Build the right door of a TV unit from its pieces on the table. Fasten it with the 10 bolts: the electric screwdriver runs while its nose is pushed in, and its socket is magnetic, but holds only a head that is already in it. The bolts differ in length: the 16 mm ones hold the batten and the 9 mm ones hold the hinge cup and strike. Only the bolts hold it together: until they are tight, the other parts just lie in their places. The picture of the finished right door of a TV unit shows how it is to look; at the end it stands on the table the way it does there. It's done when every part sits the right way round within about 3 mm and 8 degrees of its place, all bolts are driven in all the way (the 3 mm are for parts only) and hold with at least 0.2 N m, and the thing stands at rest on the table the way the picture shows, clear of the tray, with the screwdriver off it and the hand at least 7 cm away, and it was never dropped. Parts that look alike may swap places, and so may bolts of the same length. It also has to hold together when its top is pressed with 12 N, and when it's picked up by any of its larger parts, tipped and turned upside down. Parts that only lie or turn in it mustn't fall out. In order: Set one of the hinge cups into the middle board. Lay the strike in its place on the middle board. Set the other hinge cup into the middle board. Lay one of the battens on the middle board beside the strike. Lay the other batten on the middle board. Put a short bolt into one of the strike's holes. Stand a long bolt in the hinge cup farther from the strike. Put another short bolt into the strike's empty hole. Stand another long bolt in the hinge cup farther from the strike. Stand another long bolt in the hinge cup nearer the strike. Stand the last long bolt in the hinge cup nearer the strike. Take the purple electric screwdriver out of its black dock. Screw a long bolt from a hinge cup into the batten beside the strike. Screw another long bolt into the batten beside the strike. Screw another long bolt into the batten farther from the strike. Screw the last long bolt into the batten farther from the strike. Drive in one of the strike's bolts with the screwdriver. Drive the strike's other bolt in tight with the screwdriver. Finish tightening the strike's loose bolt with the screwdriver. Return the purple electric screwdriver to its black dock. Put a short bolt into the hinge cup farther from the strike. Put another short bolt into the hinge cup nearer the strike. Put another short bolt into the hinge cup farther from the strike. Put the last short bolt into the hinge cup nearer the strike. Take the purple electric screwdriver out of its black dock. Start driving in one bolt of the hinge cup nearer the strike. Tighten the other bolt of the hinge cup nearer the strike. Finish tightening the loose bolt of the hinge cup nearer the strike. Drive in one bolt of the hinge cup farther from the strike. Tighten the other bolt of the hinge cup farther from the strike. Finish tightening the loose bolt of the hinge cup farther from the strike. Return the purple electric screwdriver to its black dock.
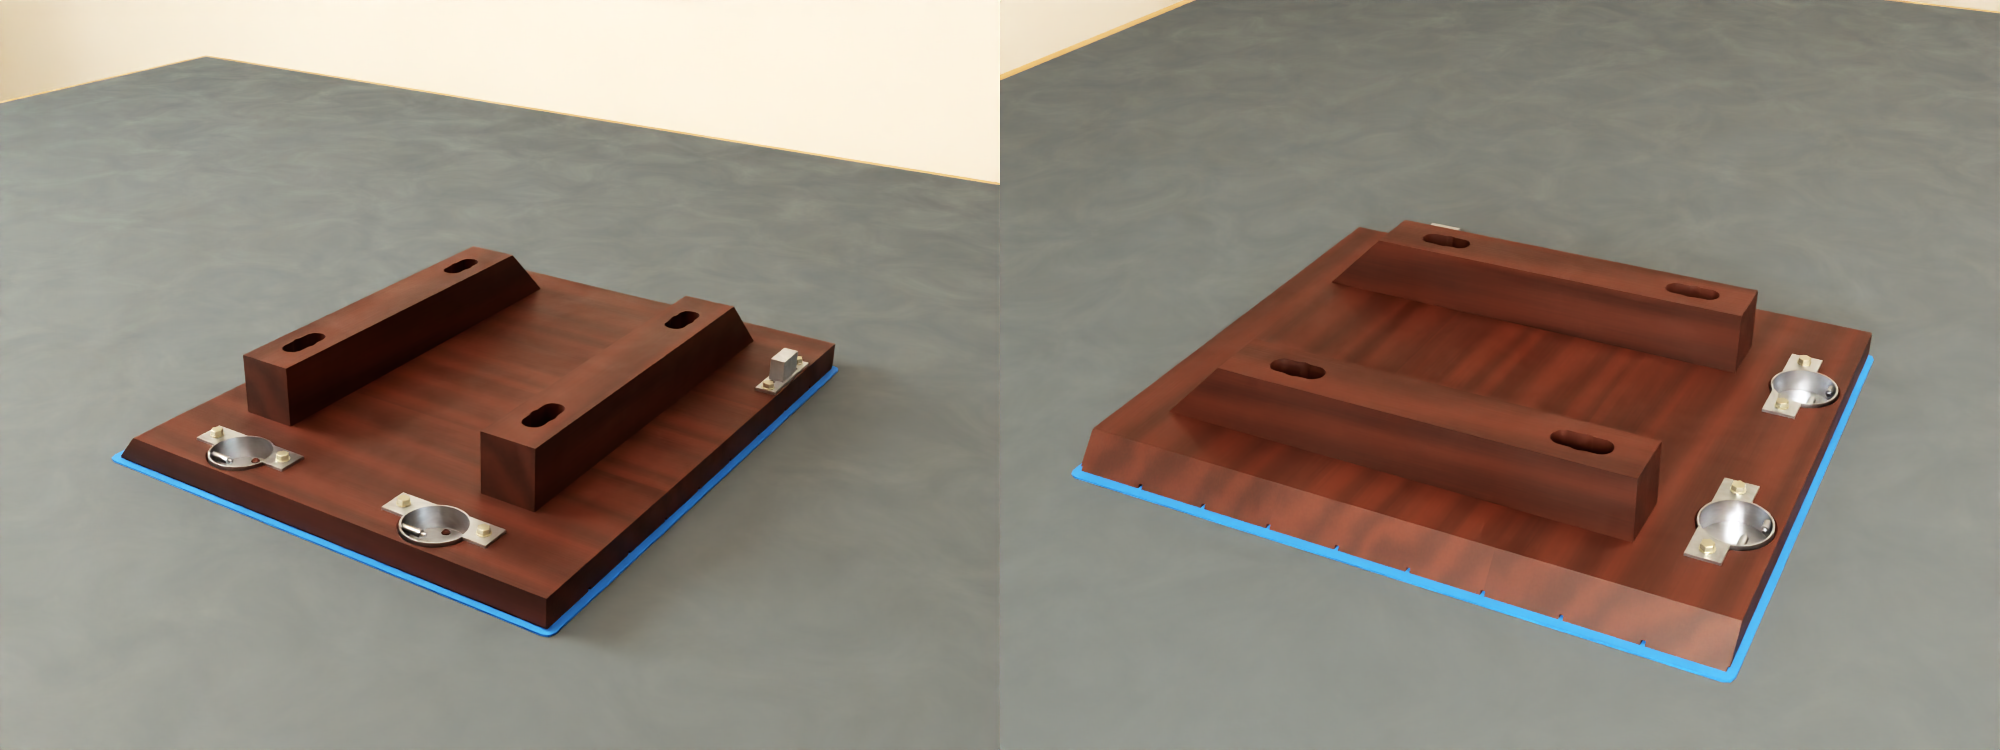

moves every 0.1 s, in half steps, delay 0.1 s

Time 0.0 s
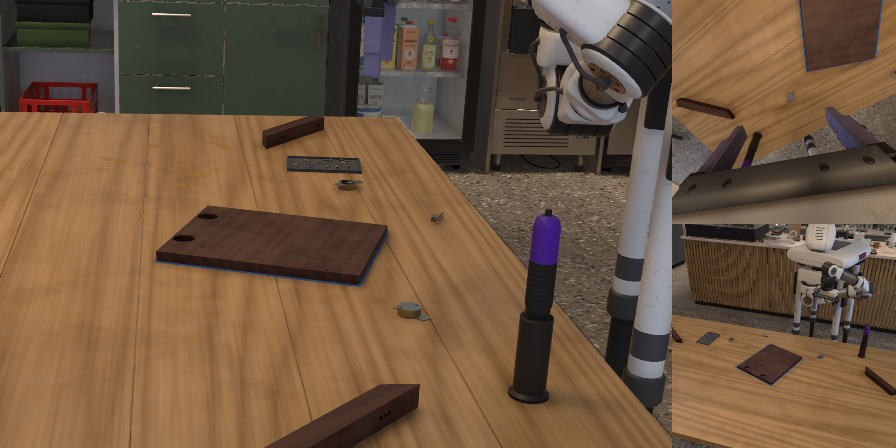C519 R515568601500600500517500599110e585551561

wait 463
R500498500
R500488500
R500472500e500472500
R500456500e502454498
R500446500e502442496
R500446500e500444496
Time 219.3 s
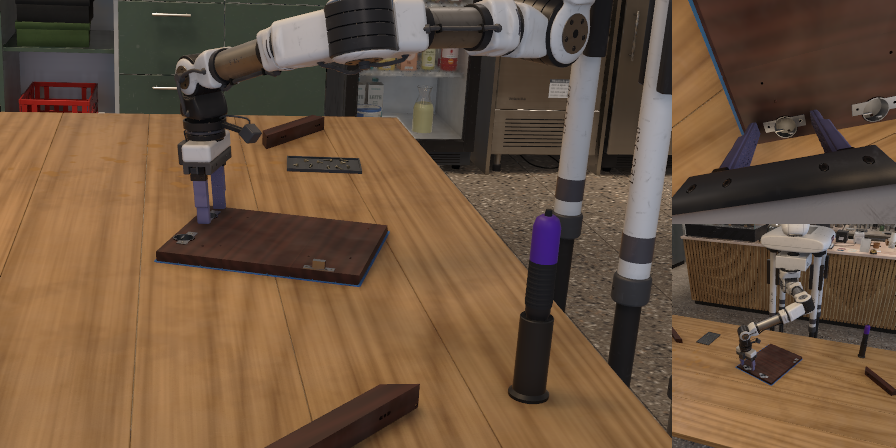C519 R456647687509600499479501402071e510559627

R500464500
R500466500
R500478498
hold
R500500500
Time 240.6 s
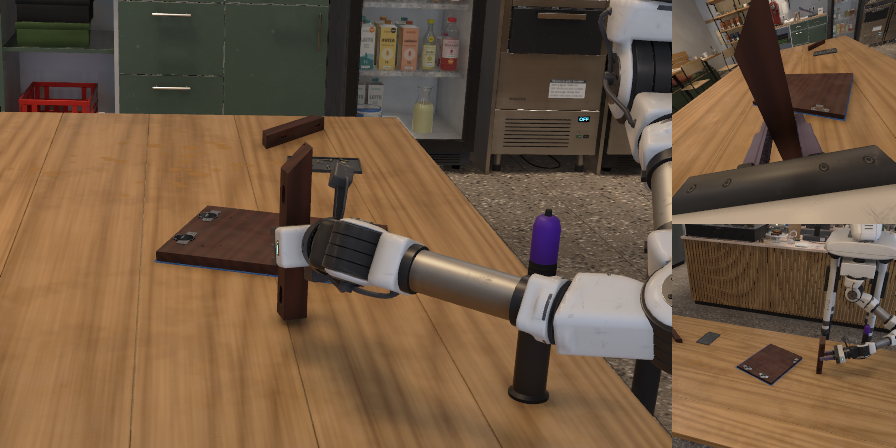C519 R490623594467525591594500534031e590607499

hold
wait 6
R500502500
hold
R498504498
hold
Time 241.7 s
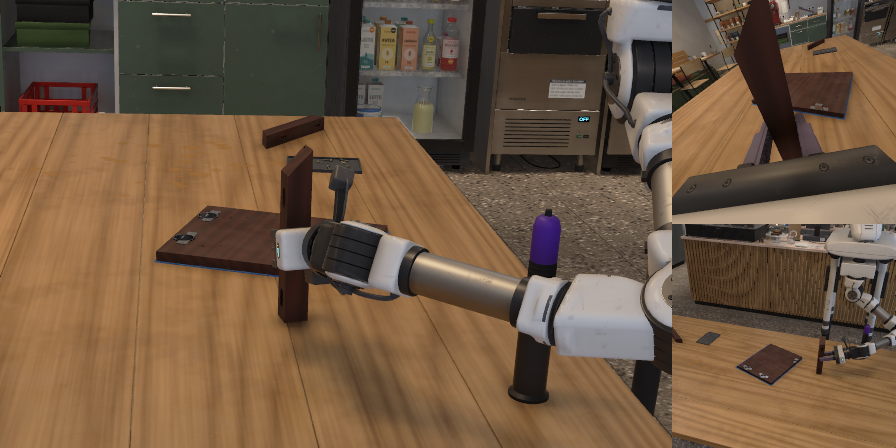C519 R491624594467526591594500534031e590607499

R500504500
hold
R500504502
R500504502
R500500500
hold
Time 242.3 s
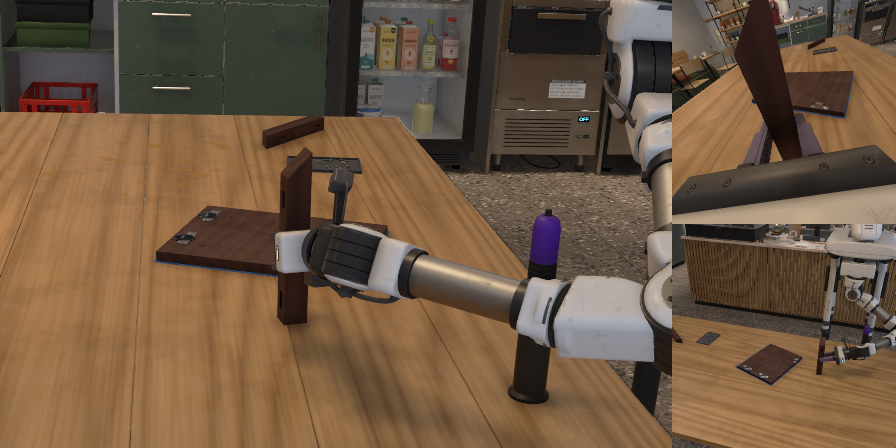C519 R490625594467526591594500534031e590608499

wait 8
R500500502500500500515
hold
hold
hold
hold
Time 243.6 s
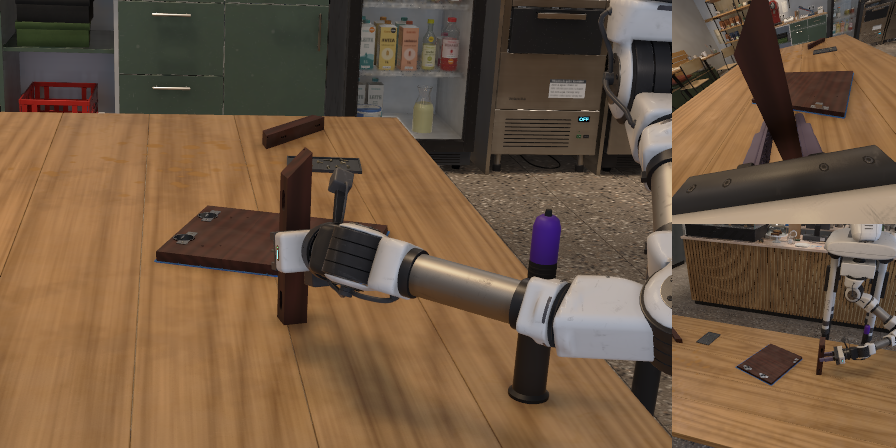C519 R490625594467526591594500534035e590607499

hold
hold
hold
hold
hold
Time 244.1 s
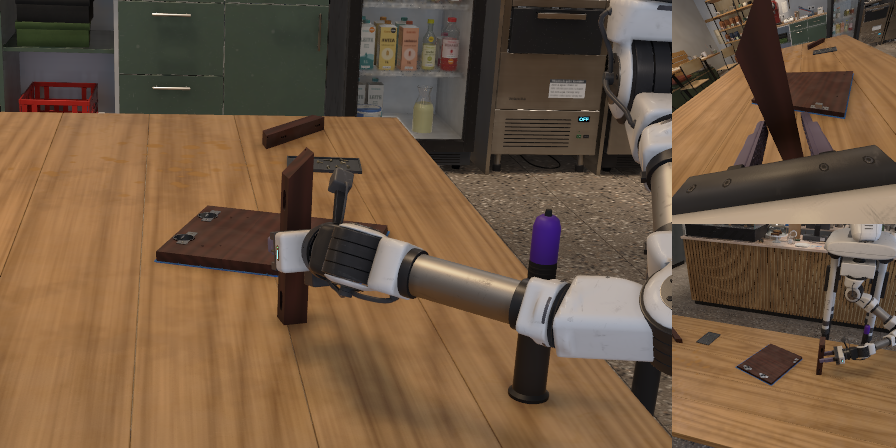C519 R490625594467526591594500534046e590608499

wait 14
R504496490
R510490478
R513482462
R517478454500502500517
R513480460498514500500
R505484474494526498500
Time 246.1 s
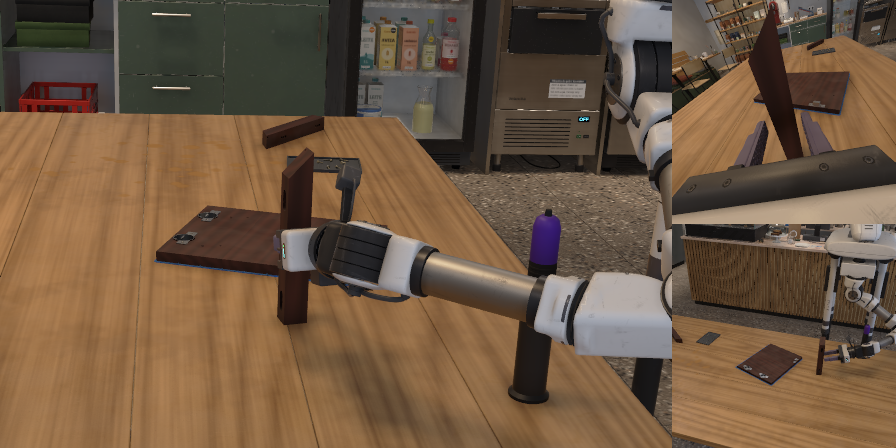C519 R493622587468526591594500533046e595606497

R498490490490534498500
R492494500490536498500
R490496506490538498500
R490496506490538500500e418478508
R490496506490536500500
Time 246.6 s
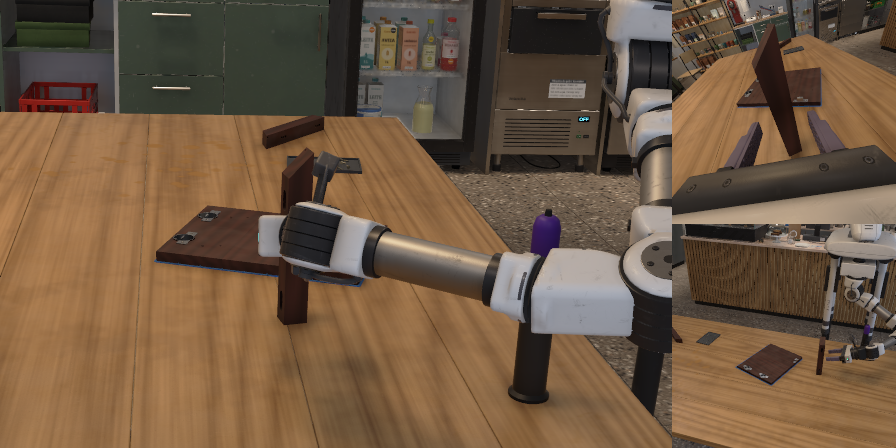C519 R493619585495533594600500505063e580599496

R490496506490536500500
R492498508490536502500
R492498508490536502500
R492498506490536502500
R492498502490538504500
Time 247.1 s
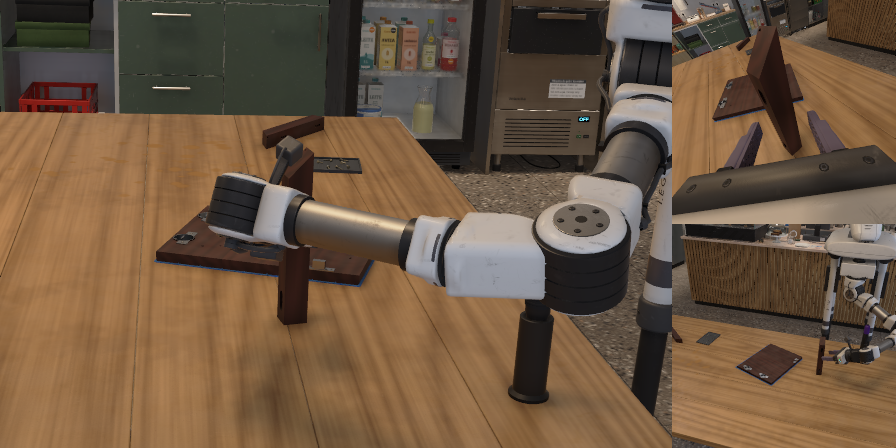C519 R491618586525541588596500473063e560592500

R492498502490538504500
R492498506490536504500
R492498506490536506500
R492498506490536506500
R492496506492536506500
